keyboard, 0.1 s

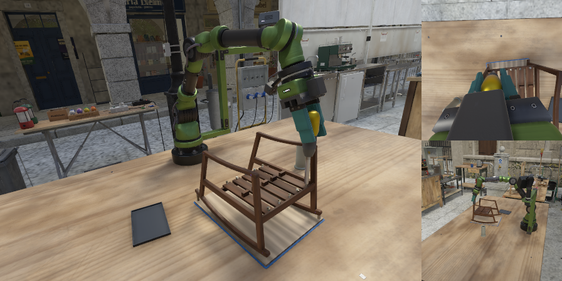R 211 171 449, 22 94 -27, -78 1 -62, 38. Camera 416, -3 35 94, 100 9 0

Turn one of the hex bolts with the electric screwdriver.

> r13 x10
